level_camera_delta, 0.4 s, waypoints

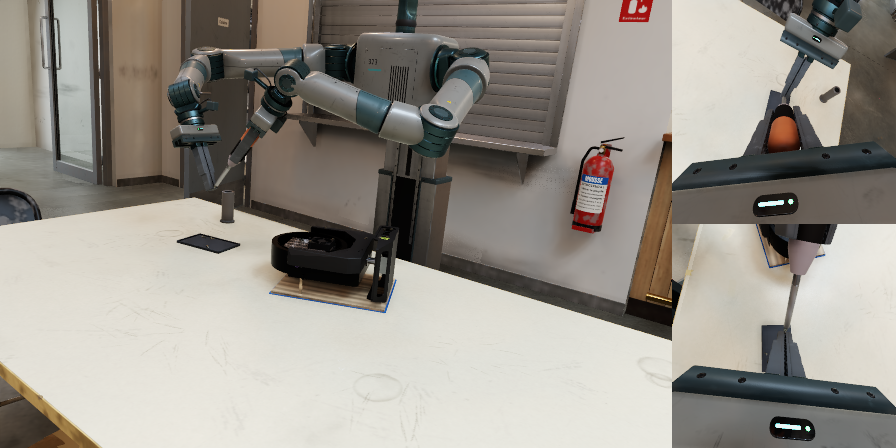R -314 304 1434, 36 89 -28, -60 -1 -80, 2. L -230 202 1369, -52 76 40, 17 -36 92, 35. Base. Camera 475, 2 26 97, 100 -8 0

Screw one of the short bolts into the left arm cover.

R500500500500500500499 L500502502500500500490 B500500500
